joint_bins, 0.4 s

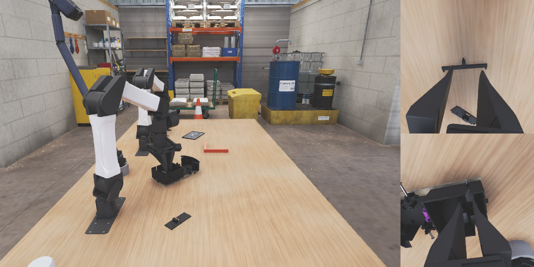R joints 57 2 114 64 90 -78, 241 -99 72, 0 0 -100, -71 -71 0, 17. L joints -76 3 116 62 89 -2, 116 522 58, 1 -3 -100, -96 27 -2, 40. Camera 368 -1014 498, 0 96 -30, 100 -1 -1

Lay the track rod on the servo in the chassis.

120 128 126 130 128 146 58 133 128 128 126 128 102 137
